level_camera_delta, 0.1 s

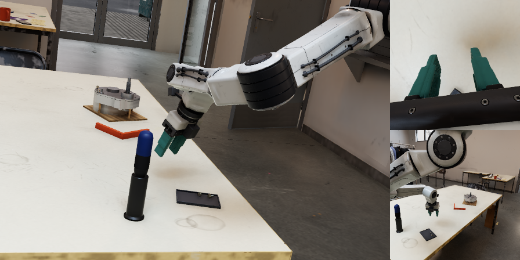R 2 460 1404, -31 92 26, 65 0 76, 46. Base. Camera 553, 5 27 96, 99 -17 0

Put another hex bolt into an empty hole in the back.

R513506488507517506500 B500500500
